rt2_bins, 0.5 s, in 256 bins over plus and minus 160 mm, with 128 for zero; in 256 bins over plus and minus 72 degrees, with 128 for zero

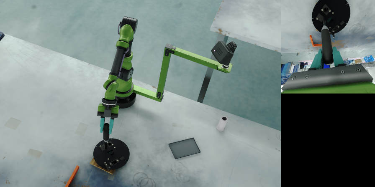R 382 80 963, 56 17 -81, -29 96 0, 31. Camera 1297 494 2383, -64 -19 -75, -37 92 9

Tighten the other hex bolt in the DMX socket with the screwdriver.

0 130 124 135 131 129 128 254
